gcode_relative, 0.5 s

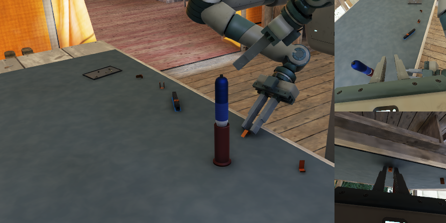R 546 79 20, 77 10 -63, -13 99 0, 22. L 603 103 240, 36 -61 -71, -87 -50 0, 26. Base. Camera 1250 876 573, -43 -80 -42, -86 50 -6

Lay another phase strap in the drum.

T1 G91 G1 X1.1 Y1.1 Z-3.1
